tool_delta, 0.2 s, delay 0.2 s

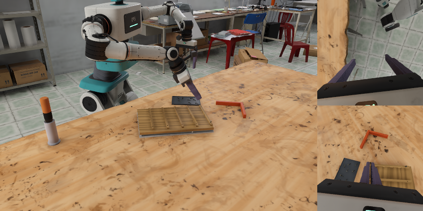R 185 497 1070, 54 83 13, 7 12 -99, 6. L 179 518 1612, 1 100 0, -84 0 55, 116. Base. Camera 580, 0 45 89, 100 0 0

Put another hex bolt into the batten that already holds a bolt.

R491512519493506481494 L500500500 B500500500
